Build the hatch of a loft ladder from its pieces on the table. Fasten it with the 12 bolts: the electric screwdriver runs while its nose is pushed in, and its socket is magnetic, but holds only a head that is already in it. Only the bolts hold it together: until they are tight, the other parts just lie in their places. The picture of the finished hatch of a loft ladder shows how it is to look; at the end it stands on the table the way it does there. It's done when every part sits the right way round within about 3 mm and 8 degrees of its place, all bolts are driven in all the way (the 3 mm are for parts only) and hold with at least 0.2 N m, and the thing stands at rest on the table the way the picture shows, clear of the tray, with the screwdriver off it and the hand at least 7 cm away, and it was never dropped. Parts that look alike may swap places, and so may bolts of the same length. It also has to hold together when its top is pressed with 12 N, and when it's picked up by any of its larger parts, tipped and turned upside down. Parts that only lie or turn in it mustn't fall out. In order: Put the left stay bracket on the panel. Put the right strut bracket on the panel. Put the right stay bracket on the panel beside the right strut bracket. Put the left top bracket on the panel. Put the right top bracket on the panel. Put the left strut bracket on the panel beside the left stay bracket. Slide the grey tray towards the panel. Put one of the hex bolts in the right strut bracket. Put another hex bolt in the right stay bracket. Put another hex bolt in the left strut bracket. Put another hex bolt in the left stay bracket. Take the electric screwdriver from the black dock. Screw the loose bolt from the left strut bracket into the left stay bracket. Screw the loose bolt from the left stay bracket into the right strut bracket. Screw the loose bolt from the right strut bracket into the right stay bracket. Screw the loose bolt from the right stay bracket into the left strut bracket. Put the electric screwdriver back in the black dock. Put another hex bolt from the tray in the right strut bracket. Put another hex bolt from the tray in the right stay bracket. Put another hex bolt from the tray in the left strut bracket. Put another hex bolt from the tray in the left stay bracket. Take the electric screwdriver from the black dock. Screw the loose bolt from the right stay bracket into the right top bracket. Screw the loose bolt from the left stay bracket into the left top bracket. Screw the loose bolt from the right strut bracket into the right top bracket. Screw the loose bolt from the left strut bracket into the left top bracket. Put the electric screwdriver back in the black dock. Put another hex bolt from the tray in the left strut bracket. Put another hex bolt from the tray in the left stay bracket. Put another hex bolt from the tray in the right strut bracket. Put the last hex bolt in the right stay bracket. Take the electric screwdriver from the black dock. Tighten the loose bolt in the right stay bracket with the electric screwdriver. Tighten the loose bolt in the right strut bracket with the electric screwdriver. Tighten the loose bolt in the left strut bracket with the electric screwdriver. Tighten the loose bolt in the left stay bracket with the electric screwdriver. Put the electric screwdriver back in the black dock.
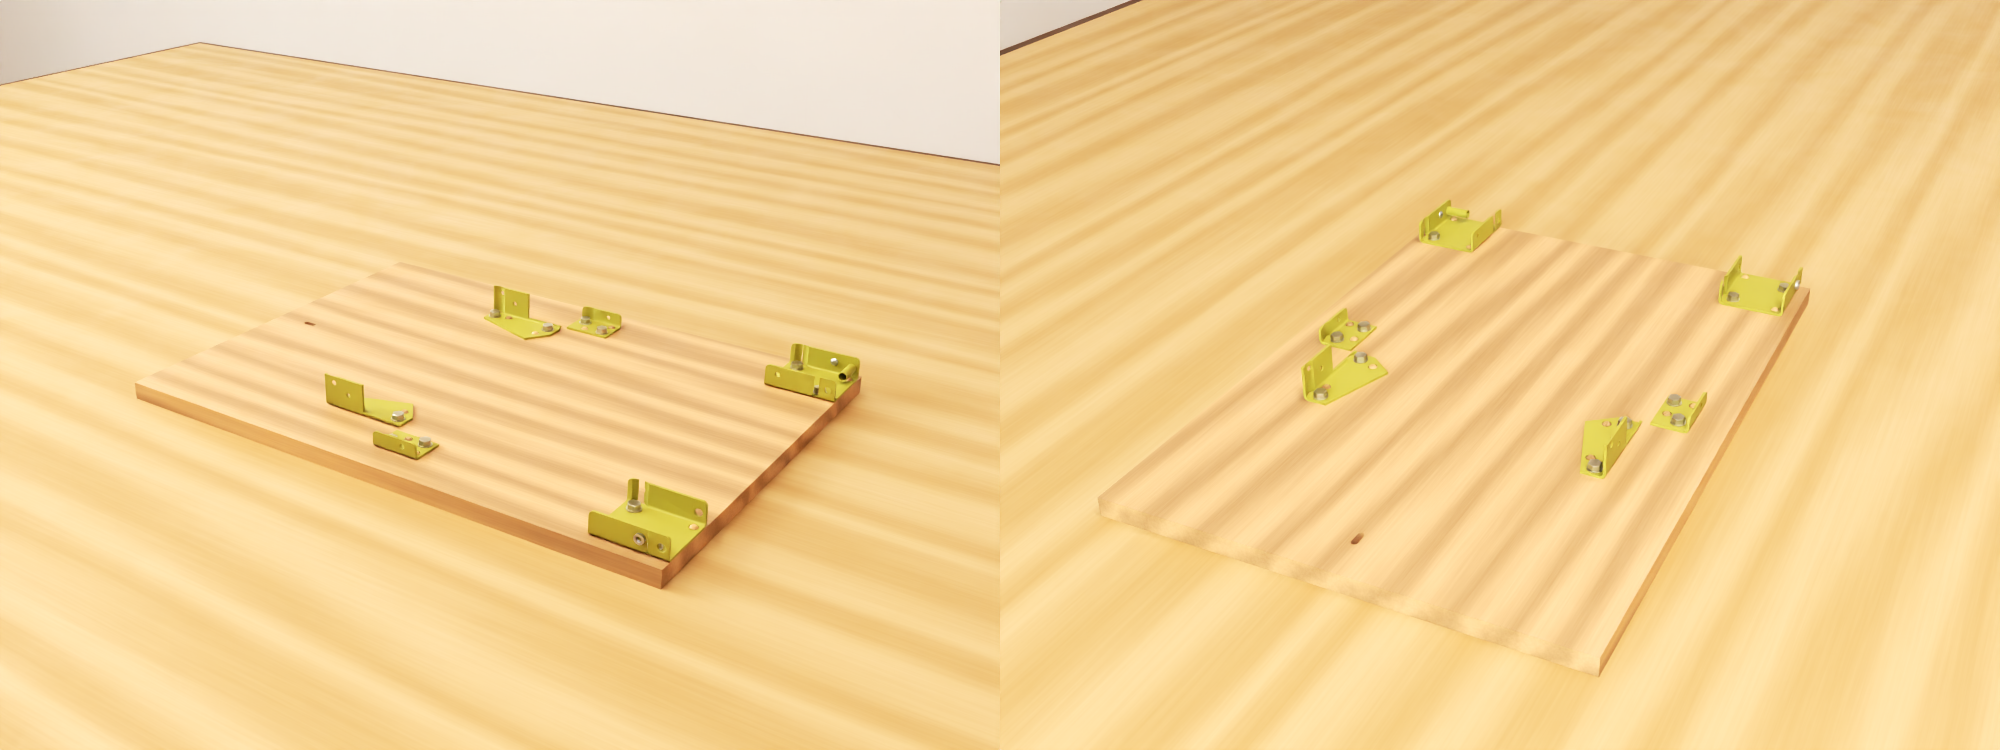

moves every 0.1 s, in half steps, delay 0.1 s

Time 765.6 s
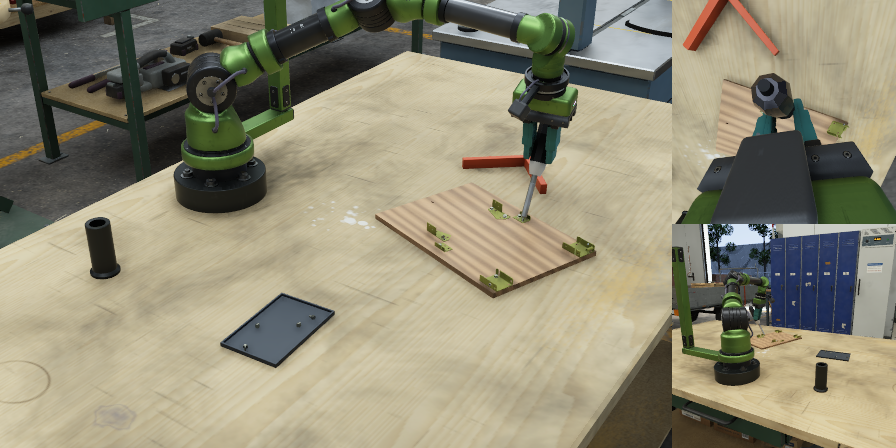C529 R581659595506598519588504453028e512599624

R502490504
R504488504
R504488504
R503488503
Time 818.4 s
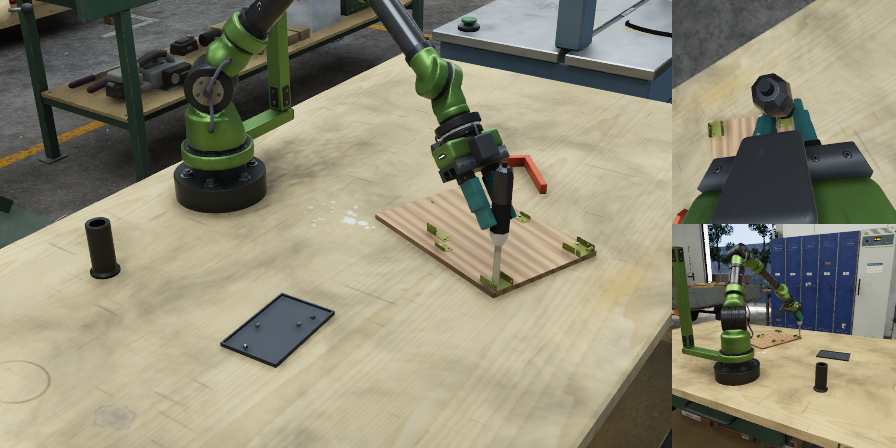C529 R554656532535576446416500446028e491573615

hold
hold
hold
hold
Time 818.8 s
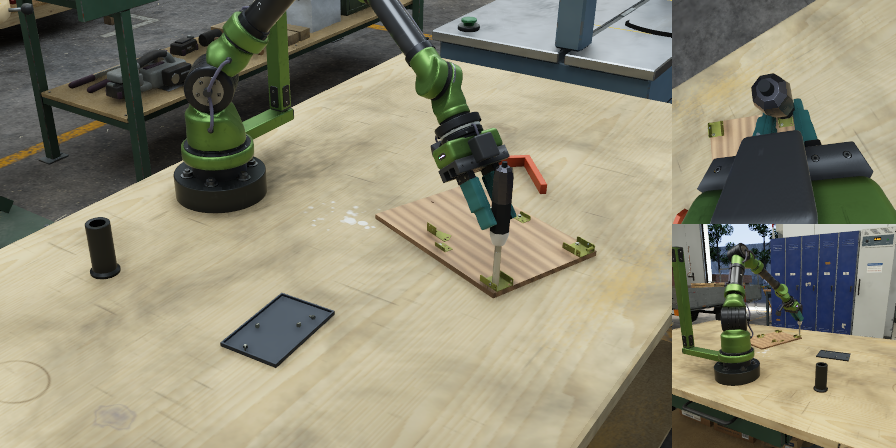C529 R554656532535576446416500446028e491573615

hold
hold
hold
hold
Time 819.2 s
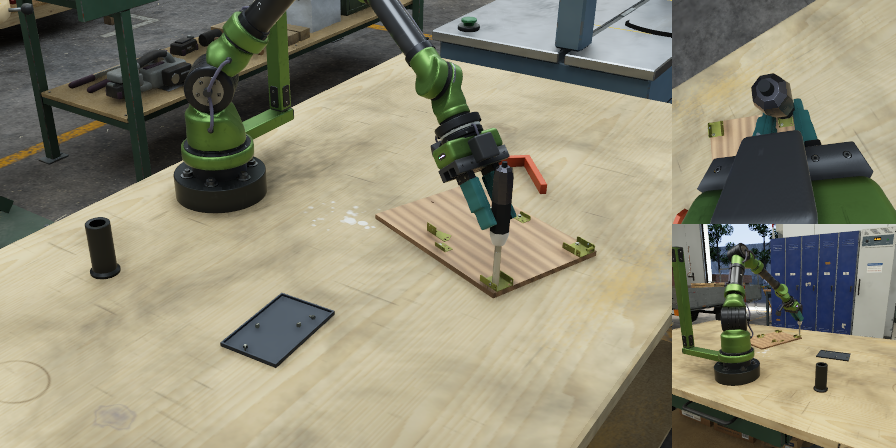C529 R554656532535576446416500446028e491573615

hold
hold
hold
hold
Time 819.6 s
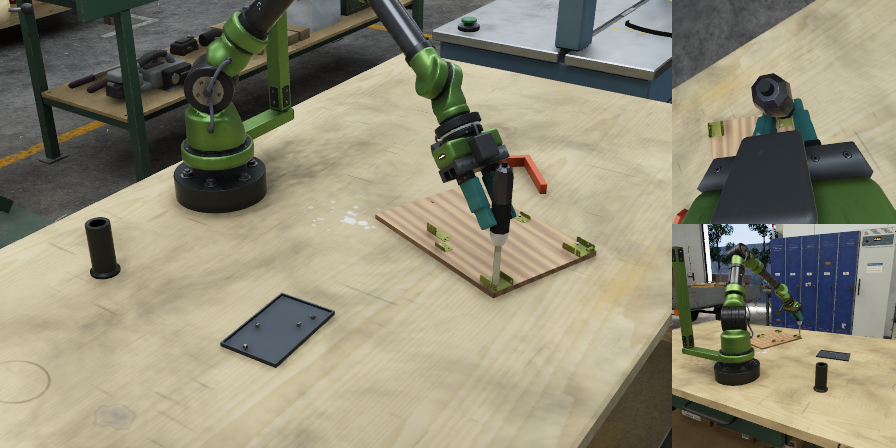C529 R554656532535576446416500446028e491573615

hold
hold
hold
hold
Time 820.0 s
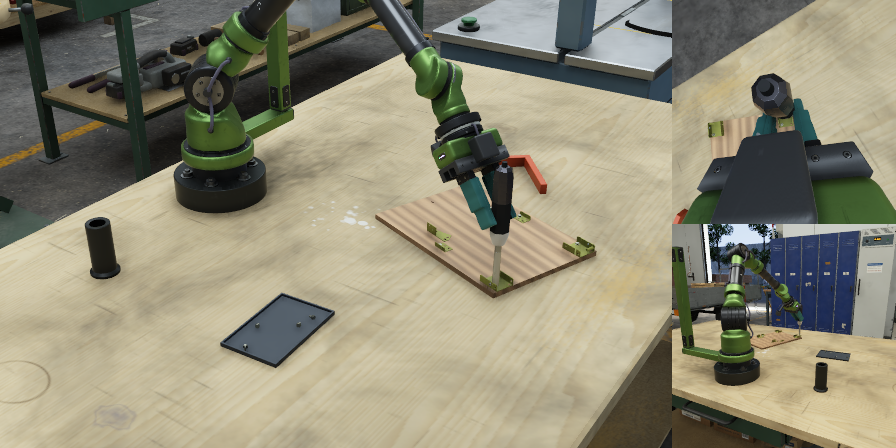C529 R554656532535576446416500446028e491573615

hold
hold
hold
hold
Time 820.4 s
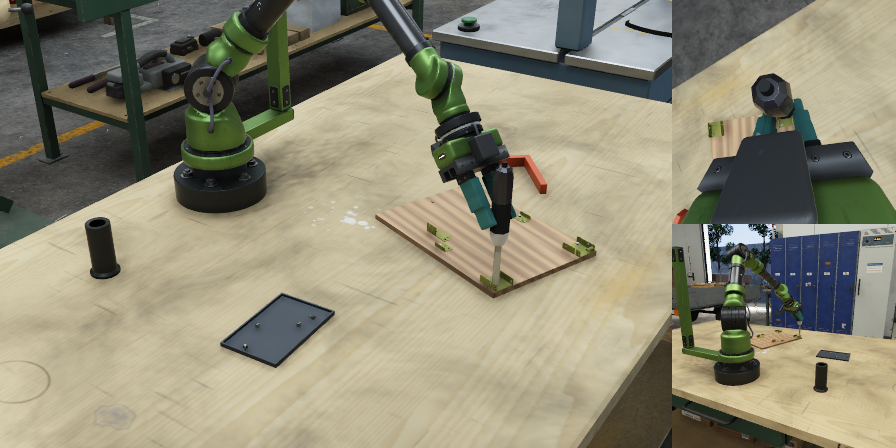C529 R554656532535576446416500446028e491573615

hold
R500500500
R500502500
R500504500
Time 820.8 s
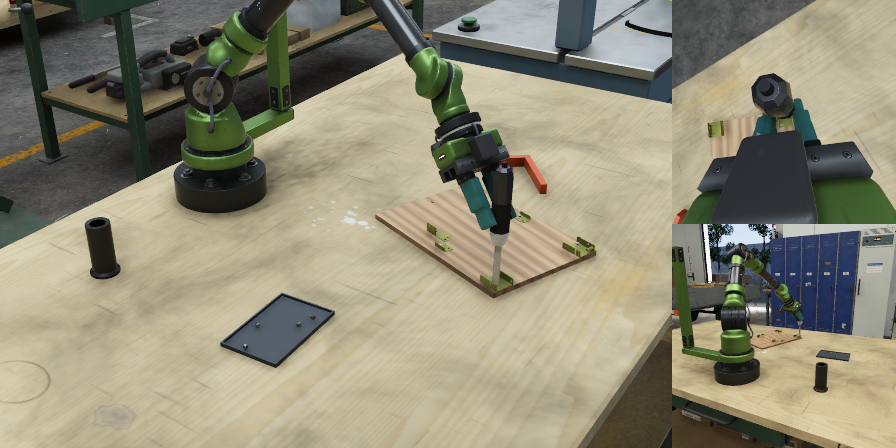C529 R554656532535576445416500446028e491573615

hold
R499508501
hold
R500508500
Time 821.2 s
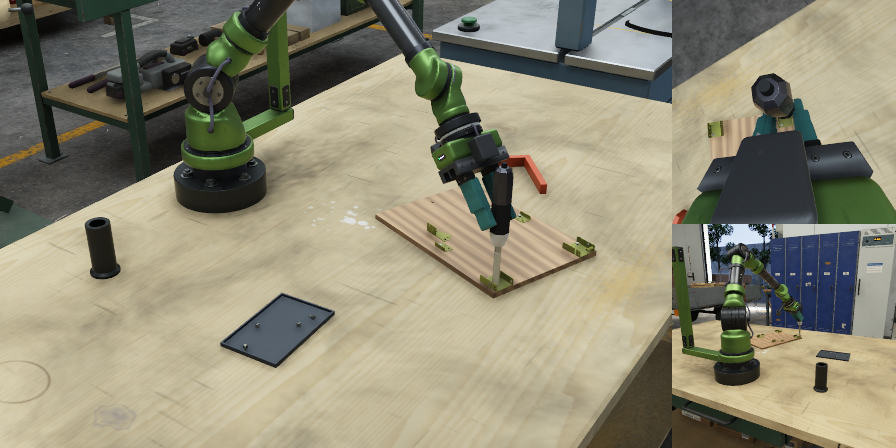C529 R554656532535576445416500446028e491573615

R500508500
R501510499
hold
R501508501
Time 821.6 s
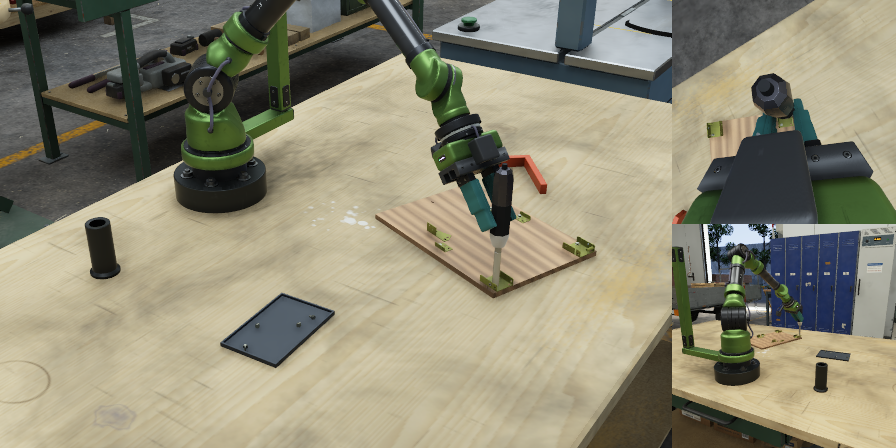C529 R554657532535576446416500446028e492573615

hold
hold
R499510501
hold
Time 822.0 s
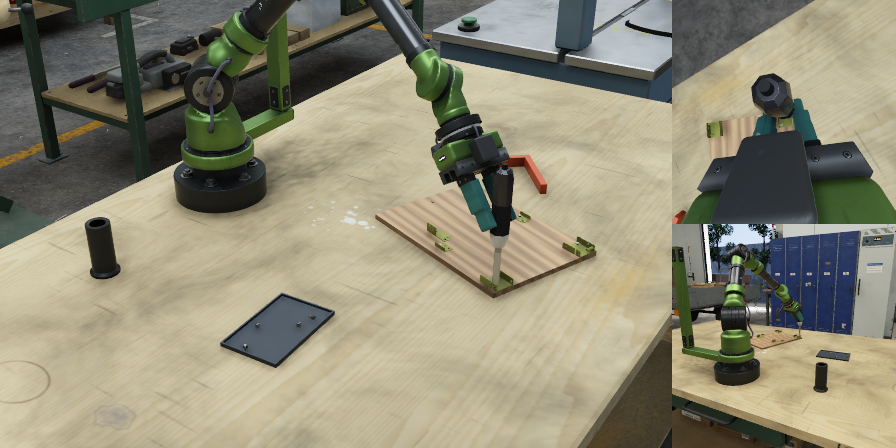C529 R554657532535576445416500446028e492573615

hold
R499508499
hold
R501508499
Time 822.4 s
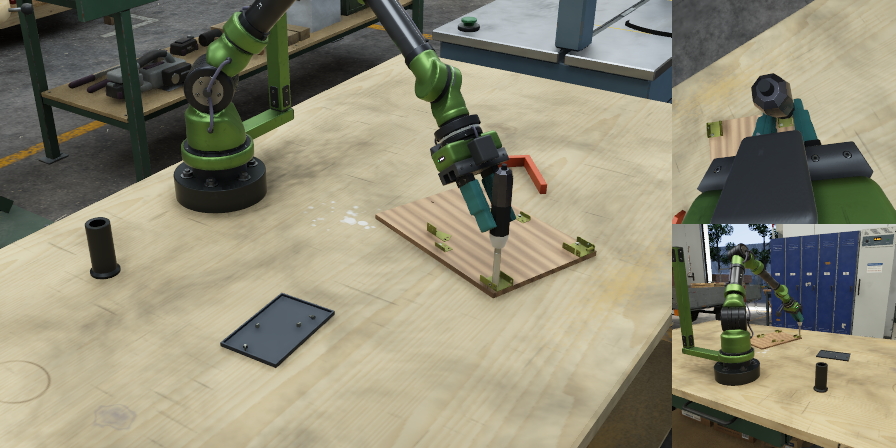C529 R554657532535576446416500446028e491573615

hold
R501510501
hold
hold
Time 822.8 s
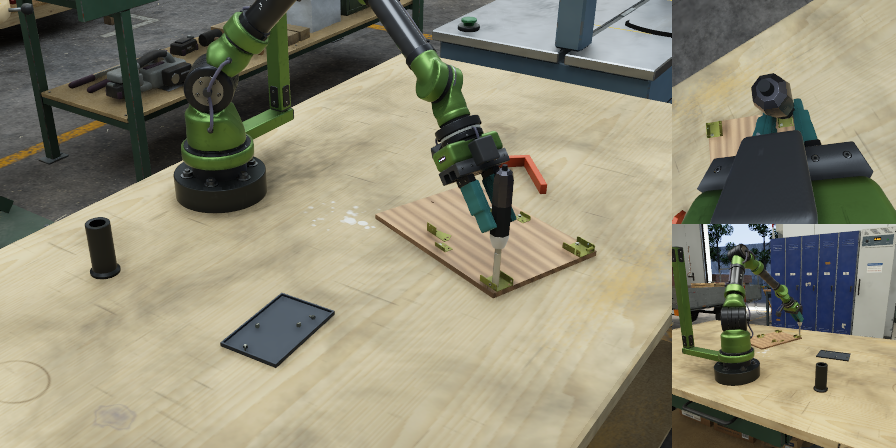C529 R554657532535576445416500446028e492573615

R500508503
R499510501
hold
R499508499
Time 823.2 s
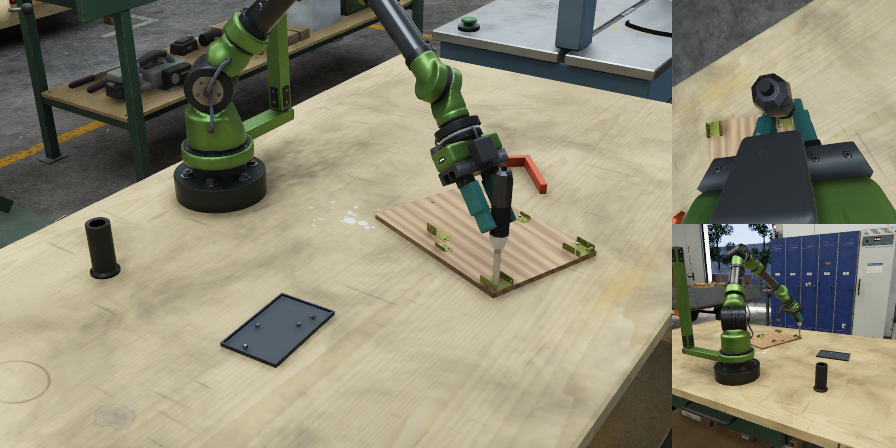C529 R554657532535576445416500446028e492573615

R499508499
R500508497
hold
R500510500
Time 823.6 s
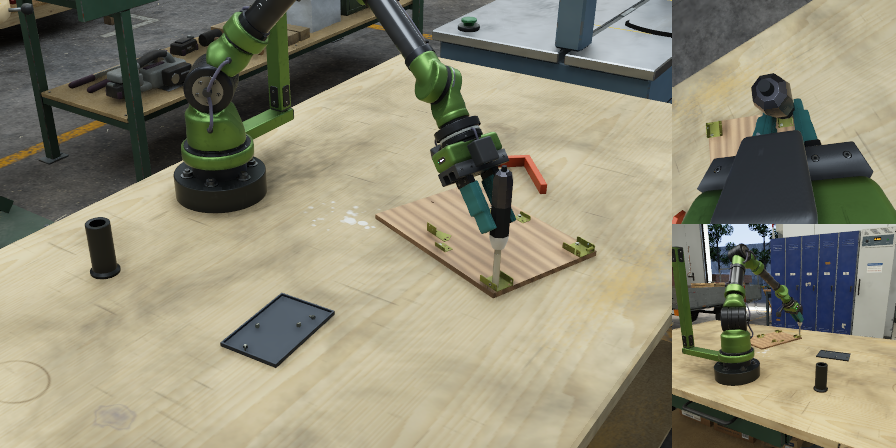C529 R554657532535576446416501446028e492573615

hold
hold
hold
R500510500
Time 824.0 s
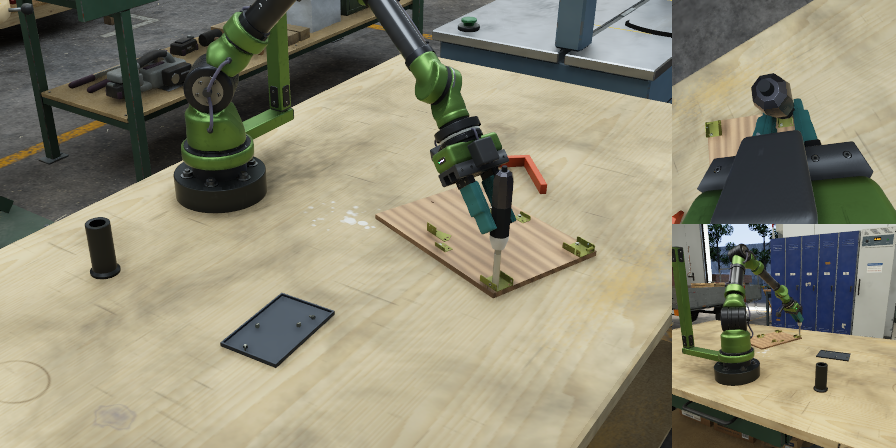C529 R554658532536576446416500445028e492573615

hold
hold
hold
hold
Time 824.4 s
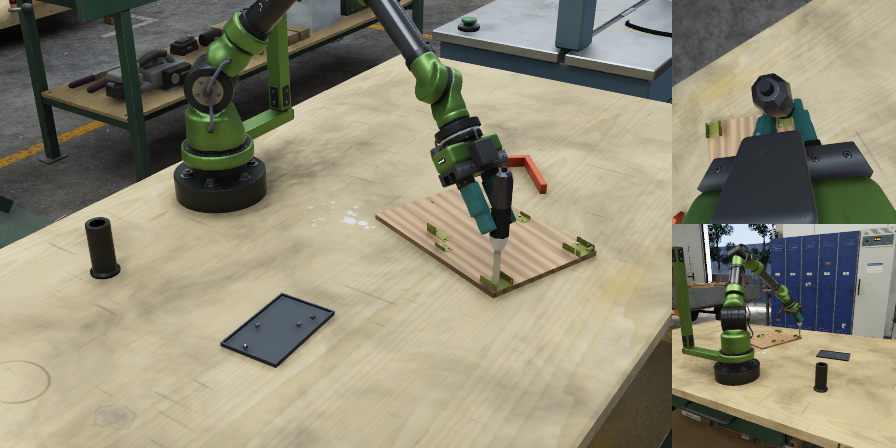C529 R554658532535576445416500446028e492573615

hold
hold
hold
hold
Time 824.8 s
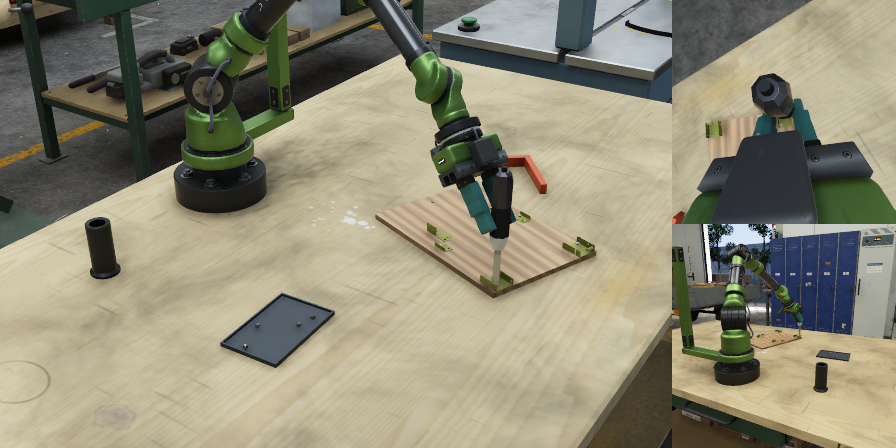C529 R554658532535576445416500446028e492573615

hold
hold
hold
hold
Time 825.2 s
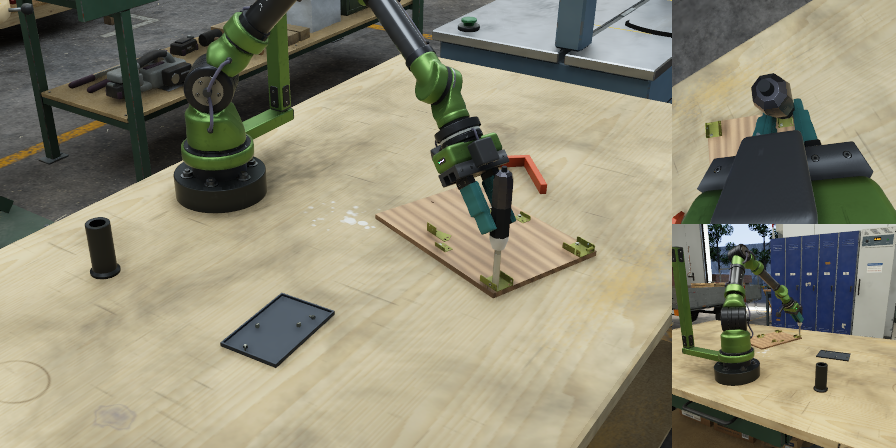C529 R554658532535576445416500446028e492573615

hold
hold
R500508500
R500506500
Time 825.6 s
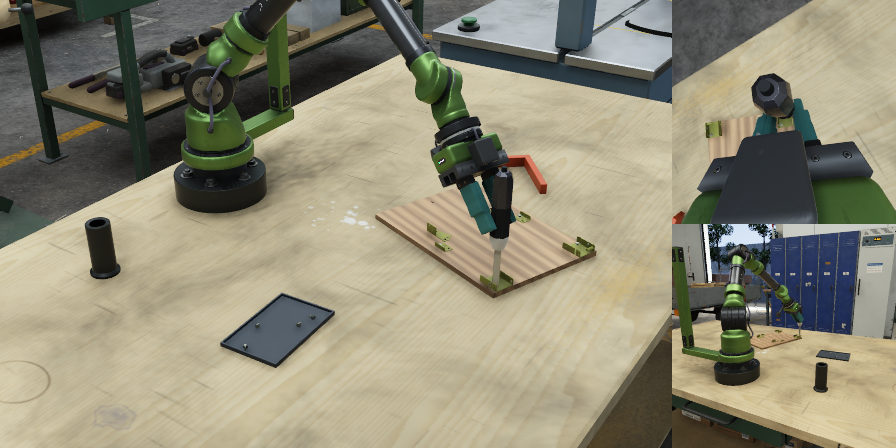C529 R554658532535576445416500446028e492573615

R500502500
R500500500
R500500500
R500500500
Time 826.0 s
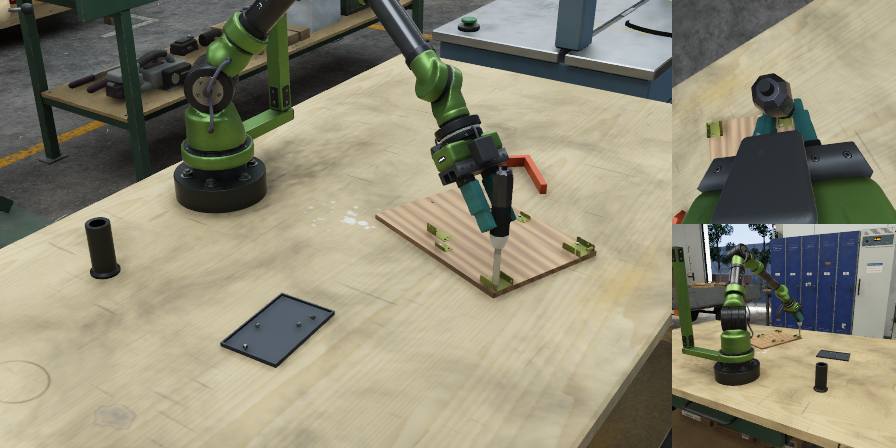C529 R554657532535576445416500446028e492573615

hold
hold
hold
hold
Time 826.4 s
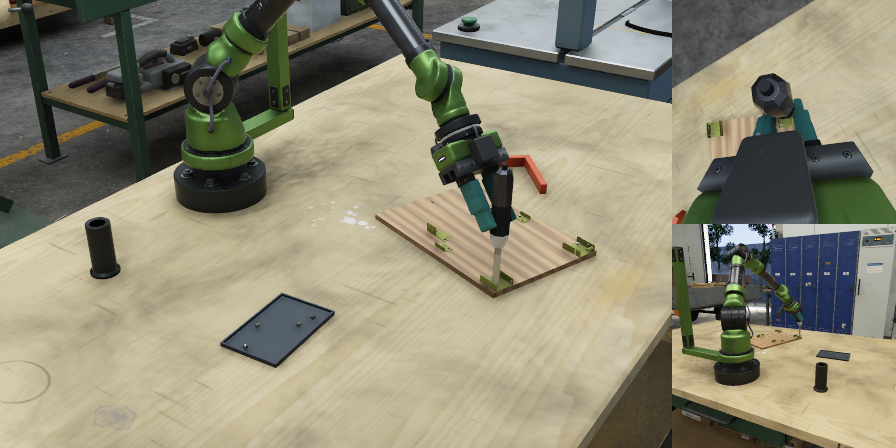C529 R554657532535576445416500446028e492573615

hold
hold
hold
hold
